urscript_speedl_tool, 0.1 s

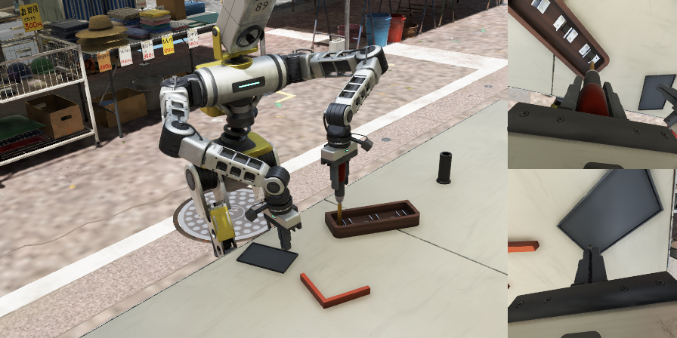R 34 880 1331, 8 99 7, -55 -1 83, 2. L 201 769 1470, 1 100 -1, -71 0 -70, 34. Base. Camera 930, -3 43 90, 100 6 0

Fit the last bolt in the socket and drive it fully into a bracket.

speedl(in_tool([-0.045, 0.006, -0.018, 0.05, -0.38, -1.43]), a=5) # right
rq_move(245) # right
speedl(in_tool([0.000, 0.000, 0.000, 0.00, 0.00, 0.00]), a=5) # left
rq_move(198) # left
set_base([0.000, 0.000, 0.00])
